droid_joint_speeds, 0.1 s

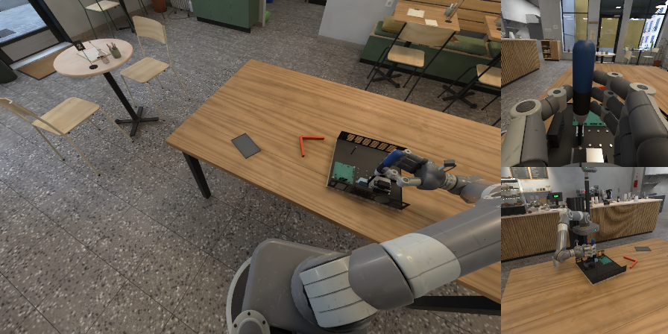R joints 62 69 18 67 -10 143 -101, 532 -263 171, 18 98 0, 98 -18 -2, 26, tips 0 -29 175, 30 20 177, 0 20 178, -30 20 178. Torso joints 684. Base. Head 12 56. Camera 9 171 782, 55 12 -83, 21 -98 0

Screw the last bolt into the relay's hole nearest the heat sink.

[0.00, -0.04, 0.00, 0.04, 0.02, -0.01, 0.01, 0.93, 0.000, 0.000, 0.000, 0.000, 0.000, 0.000, 0.000, 0.000, 0.000, 0.000, 0.000, 0.000, 0.000, 0.000, 0.000, 0.00, 0.00, 0.00]
